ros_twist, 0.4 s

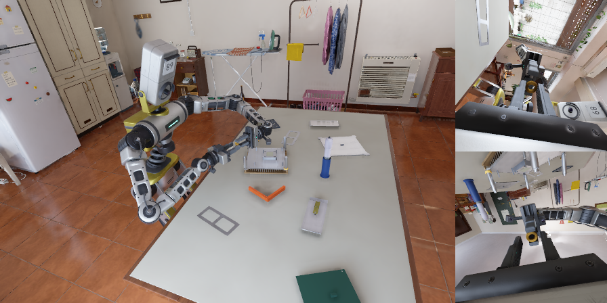R 391 69 234, 42 91 0, -91 42 0, 37. L 401 96 236, -43 -90 1, 0 1 100, 23. Base. Camera 852 -927 873, -38 76 -52, 91 39 -9

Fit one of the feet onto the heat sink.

right_twist: {linear: {x: -0.043, y: -0.094, z: 0.007}, angular: {x: -0.02, y: -0.01, z: 0.00}}
right_gripper: {position: 0.037}
left_twist: {linear: {x: 0.109, y: 0.070, z: -0.050}, angular: {x: 0.87, y: -0.14, z: 0.10}}
left_gripper: {position: 0.010}
cmd_vel: {linear: {x: 0.000, y: 0.000}, angular: {z: 0.000}}
